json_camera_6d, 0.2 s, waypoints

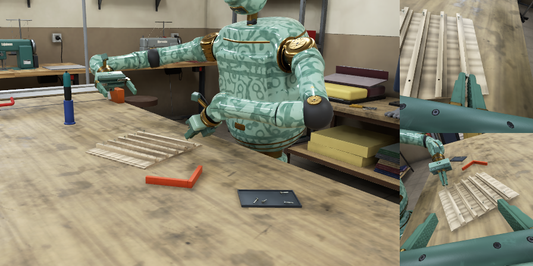R -307 -157 1587, 53 59 -61, -81 14 -57, 110. L -36 7 1440, -52 44 73, 76 -16 63, 6. Base. Camera 439, 2 -96 -26
{"right": {"position": [-0.307, -0.157, 1.587], "rotation": [0.248, -0.795, -0.553, -0.812, 0.141, -0.567], "gripper": 0.110}, "left": {"position": [-0.036, 0.007, 1.440], "rotation": [-0.395, -0.885, 0.248, 0.756, -0.160, 0.635], "gripper": 0.006}, "base": [0.000, 0.000, 0.000]}

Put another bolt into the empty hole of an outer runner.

{"right": {"position": [-0.307, -0.157, 1.587], "rotation": [0.248, -0.795, -0.553, -0.812, 0.141, -0.567], "gripper": 0.110}, "left": {"position": [-0.038, 0.008, 1.444], "rotation": [-0.396, -0.884, 0.248, 0.755, -0.160, 0.636], "gripper": 0.000}, "base": [0.000, 0.000, 0.000]}
